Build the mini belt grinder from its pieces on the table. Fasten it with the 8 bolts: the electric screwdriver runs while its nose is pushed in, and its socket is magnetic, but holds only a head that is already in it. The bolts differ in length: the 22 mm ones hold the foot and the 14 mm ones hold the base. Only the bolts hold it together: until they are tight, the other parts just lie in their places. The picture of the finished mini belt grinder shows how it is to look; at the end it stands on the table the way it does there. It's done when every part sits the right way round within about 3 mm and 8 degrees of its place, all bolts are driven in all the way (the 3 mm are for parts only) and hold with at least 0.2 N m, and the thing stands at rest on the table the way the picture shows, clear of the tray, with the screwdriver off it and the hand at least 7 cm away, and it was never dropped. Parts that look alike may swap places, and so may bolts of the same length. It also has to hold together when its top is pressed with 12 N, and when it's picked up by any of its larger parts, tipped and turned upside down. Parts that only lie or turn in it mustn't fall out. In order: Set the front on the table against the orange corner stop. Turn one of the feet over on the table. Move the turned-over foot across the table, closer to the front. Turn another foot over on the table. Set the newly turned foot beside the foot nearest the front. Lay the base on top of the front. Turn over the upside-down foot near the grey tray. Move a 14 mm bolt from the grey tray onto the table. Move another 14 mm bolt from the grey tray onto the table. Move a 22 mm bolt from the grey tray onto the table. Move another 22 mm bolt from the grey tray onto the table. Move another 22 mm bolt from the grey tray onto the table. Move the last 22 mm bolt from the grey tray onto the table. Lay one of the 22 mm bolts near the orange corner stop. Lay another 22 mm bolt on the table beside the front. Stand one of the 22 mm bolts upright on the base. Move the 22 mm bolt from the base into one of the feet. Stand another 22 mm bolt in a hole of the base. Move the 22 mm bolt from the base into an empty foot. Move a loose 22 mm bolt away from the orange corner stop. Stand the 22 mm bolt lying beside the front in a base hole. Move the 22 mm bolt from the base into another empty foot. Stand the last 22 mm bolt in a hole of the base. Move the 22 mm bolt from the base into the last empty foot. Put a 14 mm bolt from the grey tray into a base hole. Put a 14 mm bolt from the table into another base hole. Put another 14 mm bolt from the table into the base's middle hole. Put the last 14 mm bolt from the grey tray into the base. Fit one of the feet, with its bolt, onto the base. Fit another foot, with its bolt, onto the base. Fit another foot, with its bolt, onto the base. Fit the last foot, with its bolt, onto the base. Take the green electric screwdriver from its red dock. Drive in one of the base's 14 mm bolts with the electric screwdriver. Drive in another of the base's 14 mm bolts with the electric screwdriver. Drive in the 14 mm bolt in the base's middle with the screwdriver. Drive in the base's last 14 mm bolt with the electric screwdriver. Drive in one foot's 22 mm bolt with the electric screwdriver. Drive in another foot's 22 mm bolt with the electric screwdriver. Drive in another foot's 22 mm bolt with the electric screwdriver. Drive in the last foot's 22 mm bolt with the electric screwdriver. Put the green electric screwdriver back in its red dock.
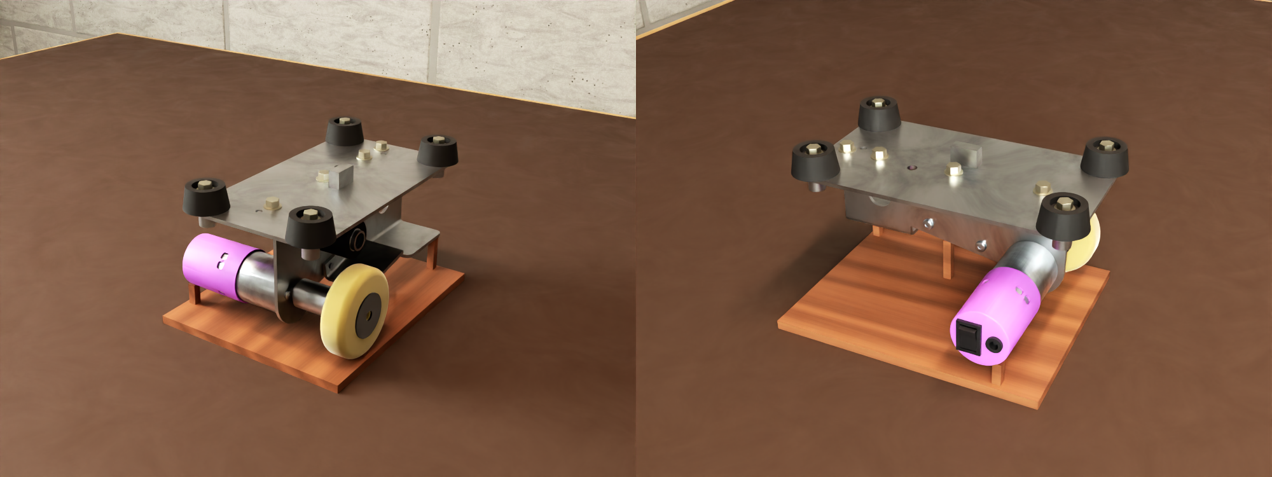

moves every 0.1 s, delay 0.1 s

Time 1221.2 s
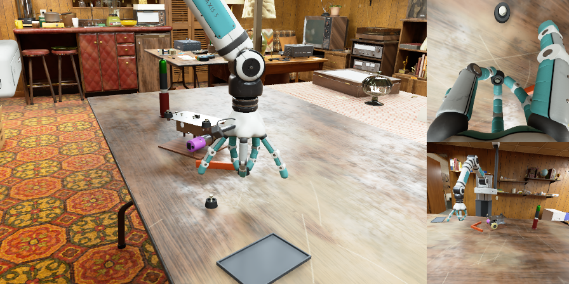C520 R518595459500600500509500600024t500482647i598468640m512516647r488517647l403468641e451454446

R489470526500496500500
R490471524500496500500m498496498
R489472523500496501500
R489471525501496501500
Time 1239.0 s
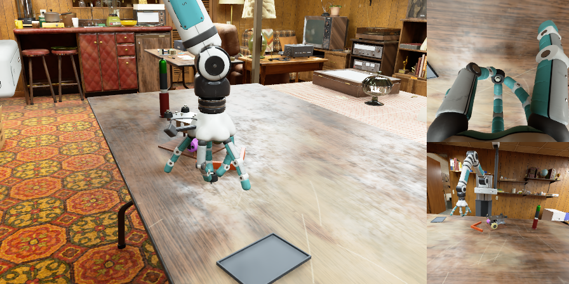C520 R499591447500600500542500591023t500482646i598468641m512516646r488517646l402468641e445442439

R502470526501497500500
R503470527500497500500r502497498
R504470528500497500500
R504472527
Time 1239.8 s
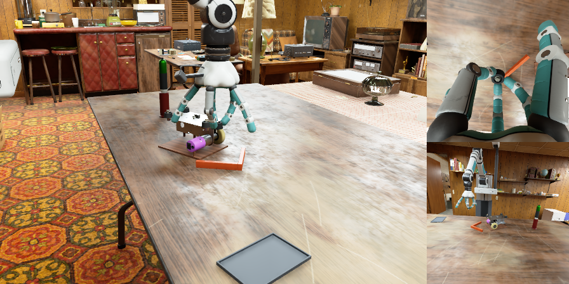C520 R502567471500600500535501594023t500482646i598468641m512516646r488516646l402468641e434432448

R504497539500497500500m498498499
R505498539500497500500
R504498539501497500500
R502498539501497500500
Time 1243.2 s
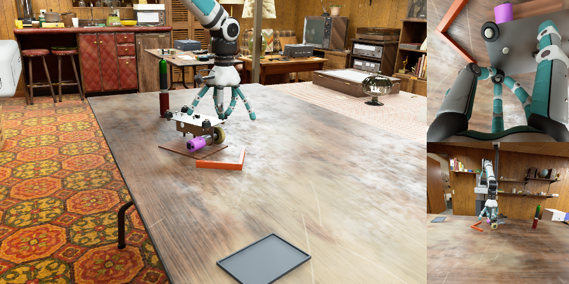C520 R506581531499600500520500598023t500482646i598468641m512515646r488516646l402468641e440461479

R500501499
hold
Rt500501500m499499500r501499500
Rt500499500m501500500r500501500
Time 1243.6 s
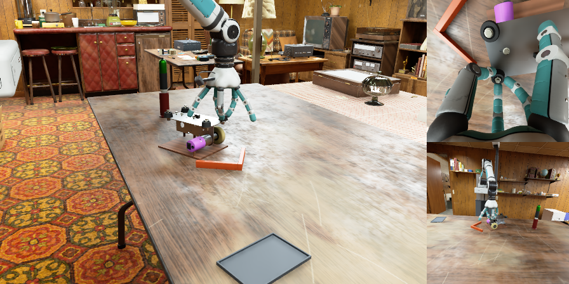C520 R507582531499600500520500598023t500482646i598468641m512516646r488517646l402468641e440462479

Rm501501500
Rt500499500r499501500
Rt500499500m501501500r499501500
Rt500498500m501502500r498502500
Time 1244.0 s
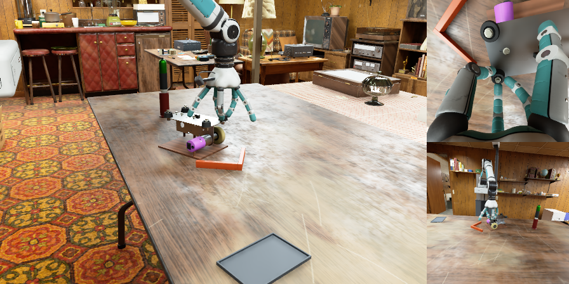C520 R507582531499600500520500598026t500480646i598468641m513517647r488518646l402468641e440462479

Rt500494500i505498497m503505500r497504500l495498497
Rt500494500i510497493l490497493
Ri511496492l489496492
Rl491497492
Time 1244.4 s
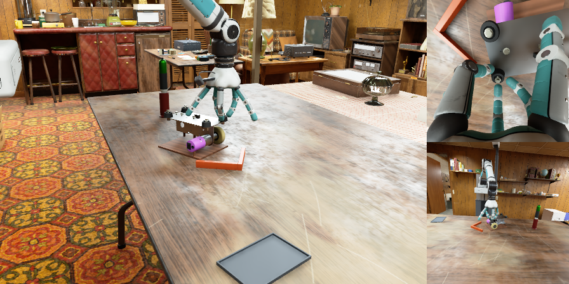C520 R507582531499600500520500598035t500474646i604466637m515521646r485521646l396466637e440462479

Rt500499500i506498495l494498495
Rr499500500l496499496
Ri503499497l497499498
hold
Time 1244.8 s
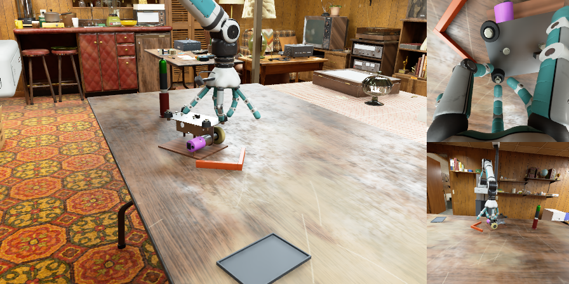C520 R507582531499600500520500598038t500473646i611464631m516521647r484522647l389464630e440462479

hold
hold
Ri501500499
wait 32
R499496499
R499492499
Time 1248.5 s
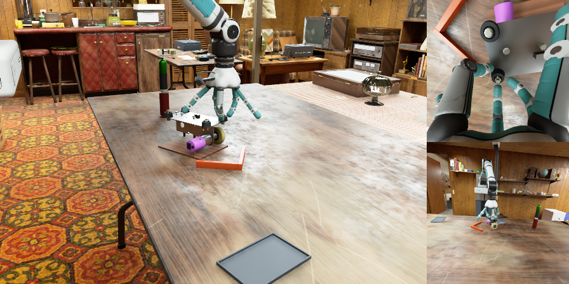C520 R507582531499600500520500598038t500473646i613464629m516521647r484522647l387463629e440462479

R499487499
R500484498
R500484497
R499488497
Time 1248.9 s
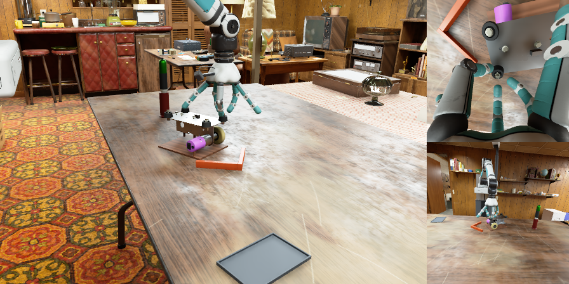C520 R507577531499600501520499598038t500473646i613464629m516522647r484522647l387463629e439459478

R499492498
hold
hold
hold
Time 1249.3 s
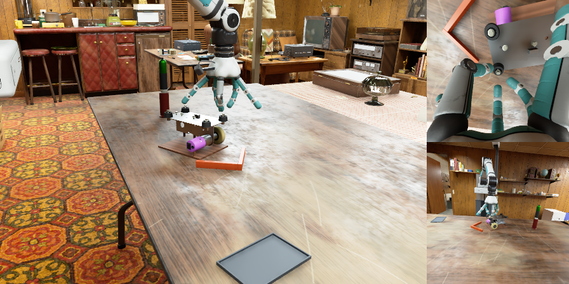C520 R506574531499600501520500598038t500473646i613464629m516522647r484522647l387463629e438457478

hold
Rt500499500m500501500r500501500
Rt500489504i496501504m506509504r494509504l504501504
Rt500469506i487504510m518526506r482526506l513504510
Rt500449502i478507515m530541502r470541502l522507514
Rt500451497i477507514m530542496r470542496l523507513
Rm521529494r479529494
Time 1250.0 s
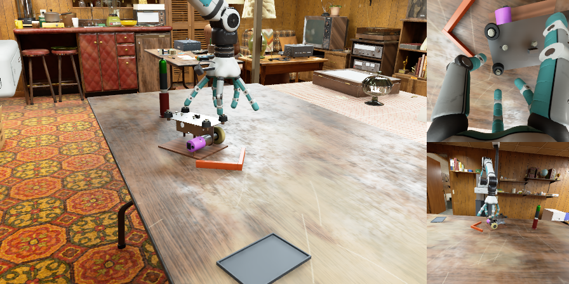C520 R506574531499600500520500598094t500443653i602467638m532544653r468544653l399467638e438457478

Rt500484495
Rt500493498l503501502
Ri498501501
Rt500501500
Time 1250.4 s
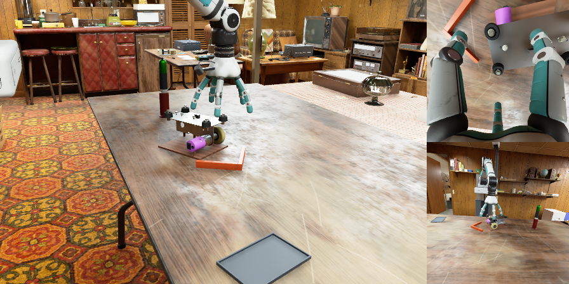C520 R506574531499600500520500598158t500411647i587471646m552572647r448572647l414472646e438457478

Rt500502500
R499497499t500504500i497501500m499498500r501498500l502501500
R500492499t500506500i494502500m497495500r503495500l506502500
R500487499t500508500i492503500m495493500r505493500l508503500
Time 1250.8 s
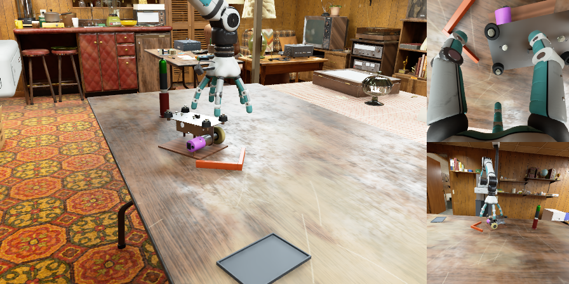C520 R506573531499600500520500598158t500412647i584473647m552571647r448572647l416472647e438457477

R500485499t500510500i491503500m494492500r506492500l510503500
R500487499t500509500i490503500m494492500r506492500l510503500
Rt500507499i490503499m494492499r506492499l510503499
R500497498t500505499i490503499m494492499r506492499l510504499
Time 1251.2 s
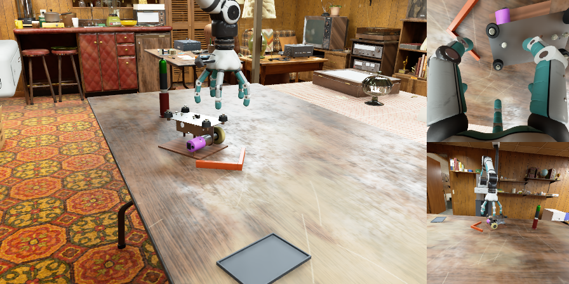C520 R507568531499600501520500598136t500424647i572477647m545561647r455561647l428476647e437454477

Rt500505500i490503500m494492500r506492500l510504500
Rt500507500i490503500m494492500r506492500l510504500
R499499499t500508500i489503500m493491500r507491500l511503500
Rt500508500i489504500m493491500r507490500l511503500 B503504500
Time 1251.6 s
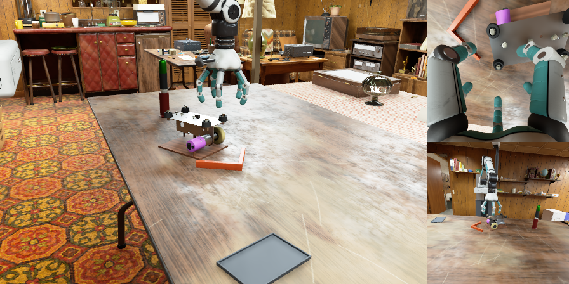C520 R507568531499600500520500598115t500431646i560480647m537551647r463552647l440481647e437454477

Rt500508500i495502500m497496500r503496500l505501500 B509515500
Rt500509500i495502500m497496500r503496500l504502500 B517529500
Rt500509500m498497500 B523540500
Rt500499500i495502500m497496500r503495500l505502500 B526545500
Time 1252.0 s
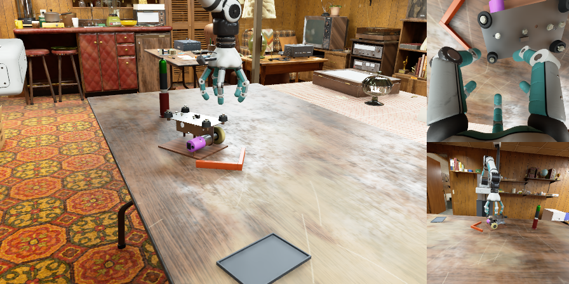C520 R508568540499600501520499598096t500442646i552483647m532545647r468545647l448483646e438454484

Rt500502500i492503499m495493499r505493499l508502499 B525543500
Rt500502500i493502499 B520535500
B512522500
Rt500503500i505498501m503504501r497504501l495499501
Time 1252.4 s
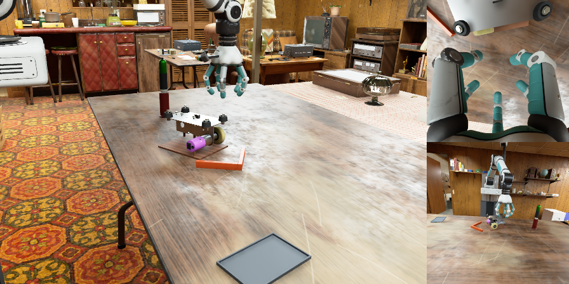C520 R510569561499600500520500598084t500445646i545486646m528538646r472538646l455485646e440454504

Rl494498501
Rt500501500
hold
hold
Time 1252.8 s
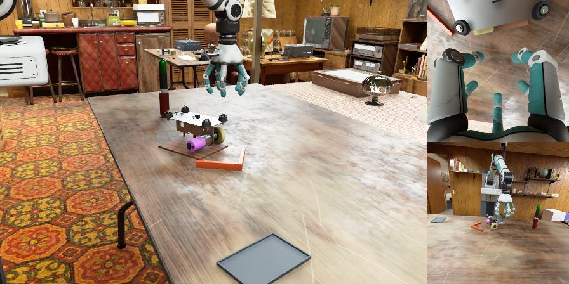C520 R510568560499600501520499598089t500447646i550484647m531543647r469542647l450484647e440454506

hold
hold
hold
hold
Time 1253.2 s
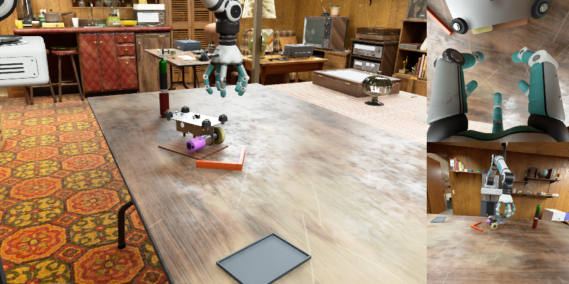C520 R510568561499600500520500598090t500447646i550484647m531543647r469543647l450484647e440454506

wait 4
R499498499
R496493502500499500500
R492487506500498500500
R486479512500497500500
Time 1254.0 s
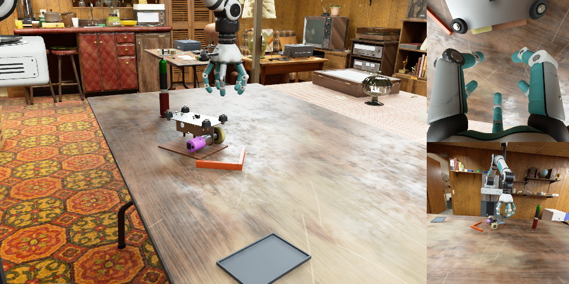C520 R509567561499600500519500598090t500447646i550484647m531543647r469543647l450484647e440454506

R481472518500496500500
R478465522500495500500
R476462524500494500500
R476462525500493500500
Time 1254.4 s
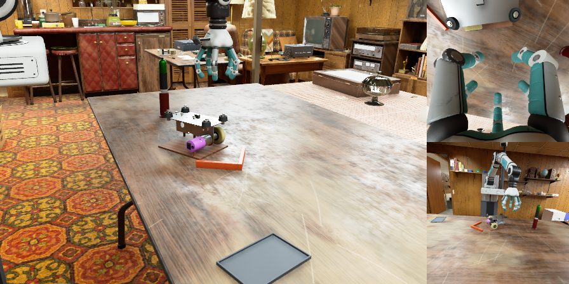C520 R501554570500600500512500599090t500447646i550484647m531543647r469543647l450484647e434447508

R476465526500493500500
R474471529500494500500
R471479533500494501500
R467487537500493501500
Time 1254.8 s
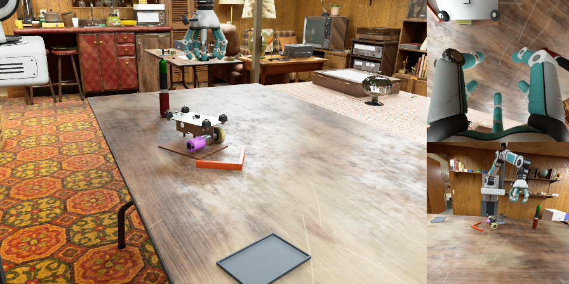C520 R490541582500600500503500600090t500447646i550484647m531543647r469543647l450484647e426442510

R465493539500493500500
R465496538501494500500
R465497536501494500500
R465499536501494500500
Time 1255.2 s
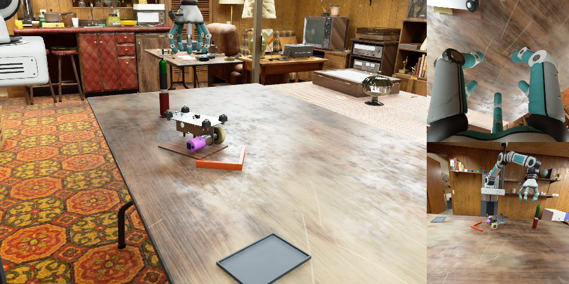C520 R475538599500600500493500600090t500447646i550484647m531543647r469543647l450484647e420445518

R464501537500494500500
R464502537500494500500
R464504536500493500500
R469508531501494500500
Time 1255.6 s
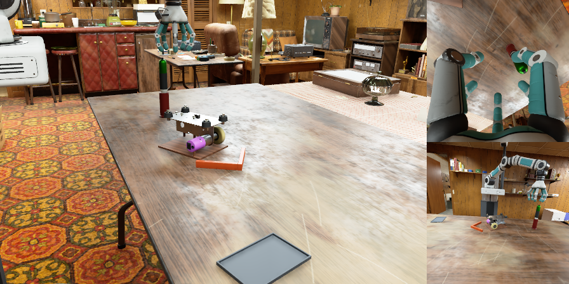C520 R459539615500600499484501599090t500447646i550484647m531543647r469543647l450484647e414451526

R475512525501495500500
R483511516501496500500
R489509509
R495504503
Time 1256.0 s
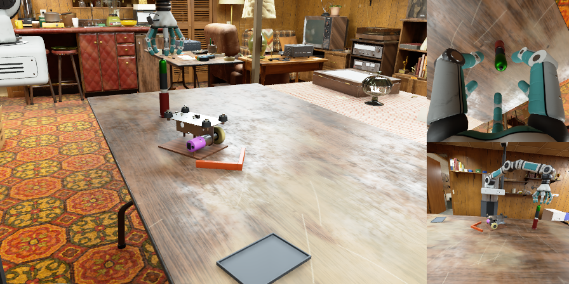C520 R450544625500600500477500597090t500447646i550484647m531543647r469543647l450484647e410460533

hold
hold
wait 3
R499499498500499500500
hold
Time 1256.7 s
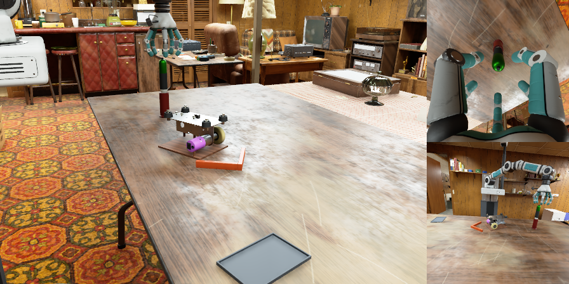C520 R449545626500600500477500597090t500447646i550484647m531543647r469543647l450484647e410461534

hold
hold
R499501497500500501500
R498506495i499500500m500499500
R497514494500500501500t500504500i496501500m498497500r502497500l504501500
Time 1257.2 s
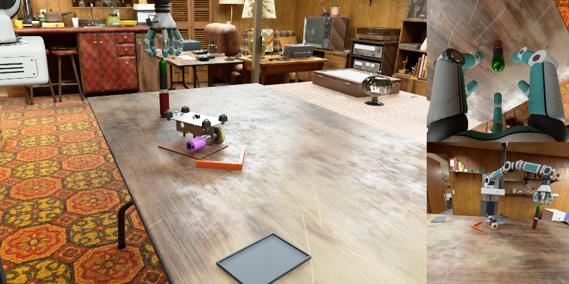C520 R449545626499600500476500597090t500447646i550484647m531543647r469543647l450484647e410461534

R496521493500500502500t500507500i495502500m497495500r503495500l505502500
R497527493t500510500i492503500m495493500r505493500l508503500
R498530494t500511500i491503500m494492500r506492500l509503500
R498531497t500511500i489503500m493491500r507491500l511503500
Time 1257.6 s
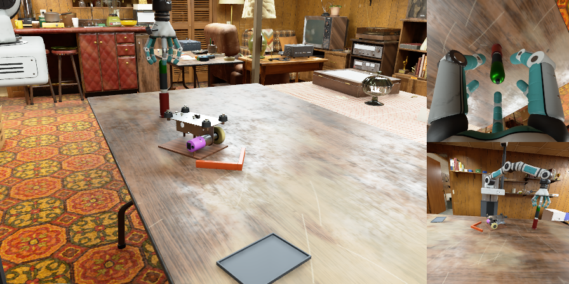C520 R448554624497600500476500597079t500453647i545485647m528539647r472539647l454485647e410462534

R498530498t500505500i493502500m495494500r507491500l511503500
R499525499t500505500i494502500m496495500r504495500l505502500
R501518499500500500500t500501500i498501500m499498500r501499500
R501510499t500508498i489504496m493491496r506492496l509503497
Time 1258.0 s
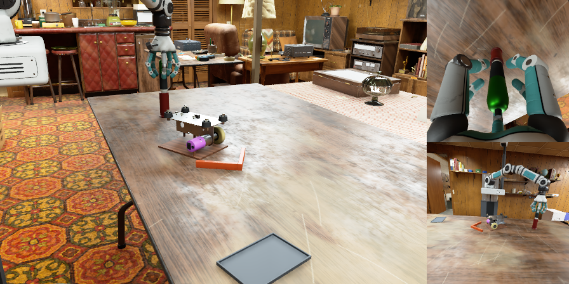C520 R447567624497600500476500597057t500463647i536488647m522530647r479529647l466488647e411468536

Rt500515494i479507491m487482491r512483491l520506491
R499499498t500518493i476508489m485479489r515479489l524508489
Rt500495502i506498503m504505503r496505503l494498503
Ri514496506m509512506r491512506l487496506
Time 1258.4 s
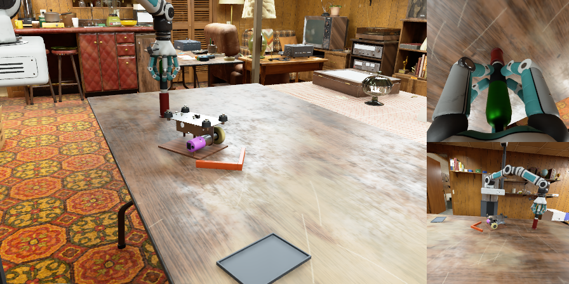C520 R448570624497600499476500597027t500477642i520493641m512517641r488517641l479493641e412470536

Rt500487505i516495506m510514506r490514506l485496506
R499501499t500495502i507498502m504506502r496506502l494498502
R499503499t500499500i501500500m501501500l499500500
R499504499i498501499r501499499
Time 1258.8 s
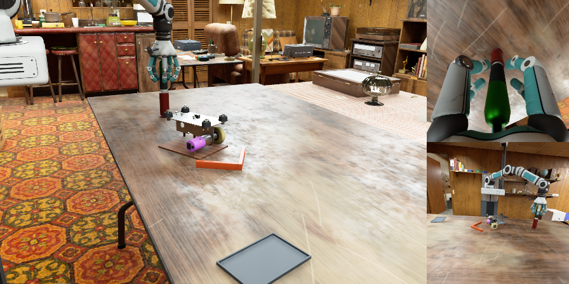C520 R447571624497600499476500597055t500465647i534489647m521529647r479529647l466489647e412470536

R500504499t500501500
R500504499t500501500r501499500l501500500
R499504498
R499499498
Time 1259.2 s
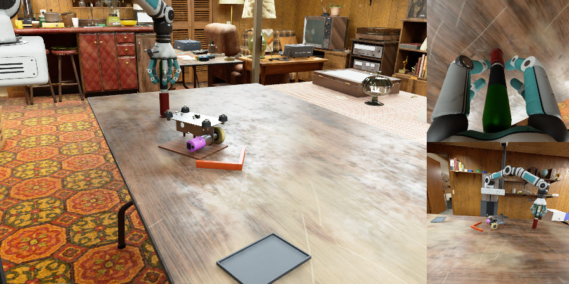C520 R448573624497600499476500597053t500466647i533490647m521528647r480528646l467489647e412472537

hold
R500499499
hold
hold
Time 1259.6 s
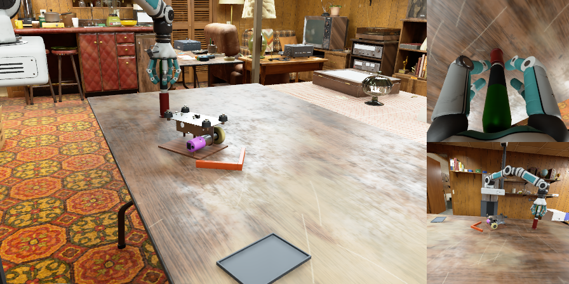C520 R448573624497600499476500597053t500466647i533490647m521528647r480527647l468489647e412472537

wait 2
Rt500503500i497501500m498498500r502497500l503501500
Rt500505500i495501500m497496500r503496500l505502500
Rt500505500i495501500m497496500r503495500l505502500
Rt500505500i495501500m497496500r503495500l505502500
Rt500505500i495502500m497496500r503495500l505502500
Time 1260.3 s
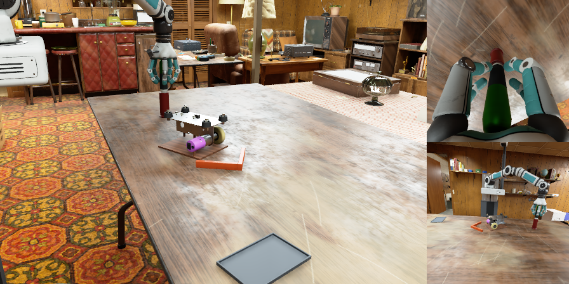C520 R448572624497600499476500597044t500470647i529490647m518525647r482524647l471491647e412472537

Rt500505500i495502500m497496500r504495500l505502500
Rt500505500i495502500m497496500r504495500l506502500
Rt500505500i495502500m497496500r504495500l506502500
Rt500500499i495502500m497496500r504495500l506502500
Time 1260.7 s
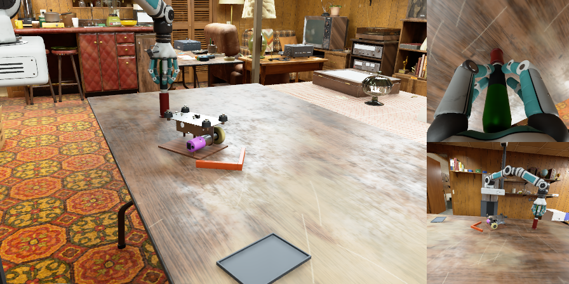C520 R448572624497600499476500597034t500475647i524492647m515521647r486519647l476493647e412472537

Rt500499499i495502500m497496500r502497499l501500499
Ri500500499m497495500r501499499
Ri500500499m497495500
Rt500505498i490503496m496494496r506492496l510503496
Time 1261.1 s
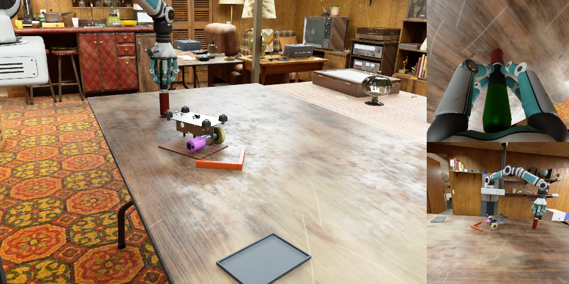C520 R448572624497600499476500597028t500475647i522493647m512516647r488517647l478493647e412472537

Rt500512495i481506491m491487491r512484491l519506491
Rt500518491i474509485m486481484r516478484l526509485
Ri475508484l526509484
hold
Rl525508485
hold
hold
hold
hold
hold
Rm487482486
hold
hold
Rr516479484
hold
hold
hold
hold
Ri475507485
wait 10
Rm487482487
hold
hold
hold
R499497498
R500491499
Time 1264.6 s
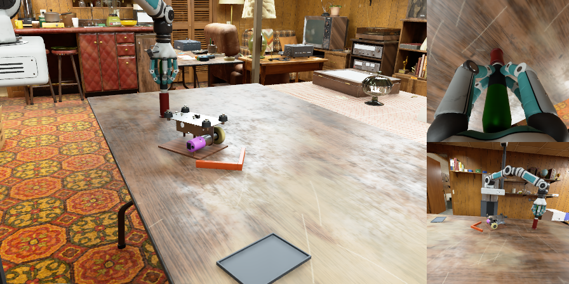C520 R448573624497600499476500597024t500477646i520494647m511515646r489515647l480494647e412472537

R500483499r516479483l526508484
R500471499
R500464498r515478483
R501458498l525507484
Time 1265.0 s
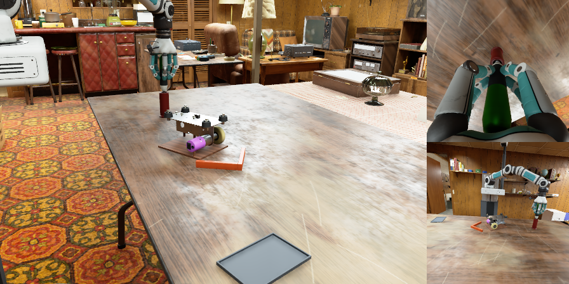C520 R448568624497600499476500597024t500477646i520493647m512515646r490515647l480494647e411469536

R501457496i475508485m486483487
R501459492
R502467484
R505479473
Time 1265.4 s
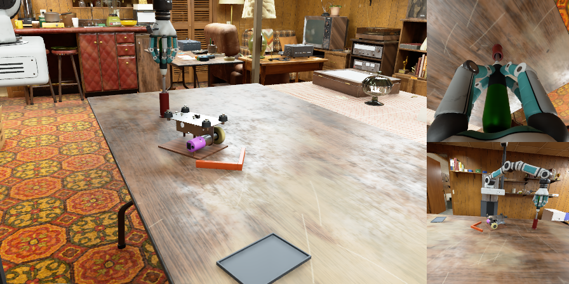C520 R448550623497600500476500597024t500477646i520494647m511515646r489515647l480494647e410459533

R508489464
R510494459
R511496457
R510497456l525508484
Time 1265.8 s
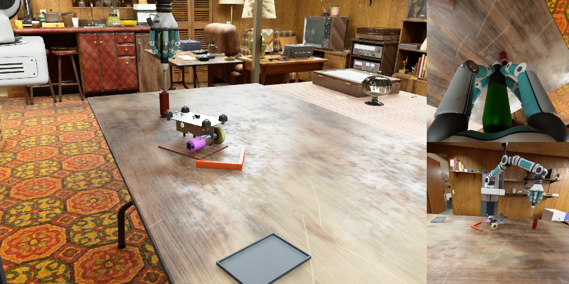C520 R452544609497600500476499597024t500477646i520494647m511515646r489515647l480493647e411445524

R510497455m487483487
R509497456
R509498457
R510499456
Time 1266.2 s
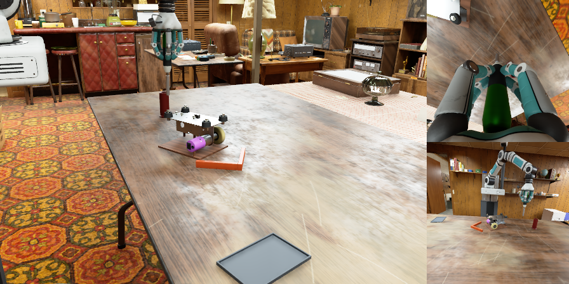C520 R457544591497600500476499597024t500477646i520494647m511515646r489515647l480493647e411434513

R510499455r516479483
R509497456l525509484
R509496458
R509497458
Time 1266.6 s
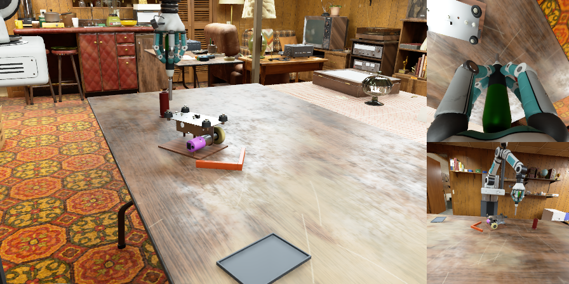C520 R461545575497600500476499597024t500477646i520494647m511515646r489515647l480493647e412427503

R510498459
R510498462
R509497467m487483487
R508497475
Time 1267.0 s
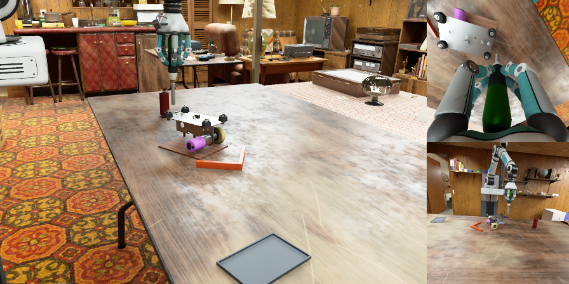C520 R466544556497600500476499597024t500477646i520494647m511515646r489515647l480494647e412422495

R506498484
R502498492
R500498497
hold
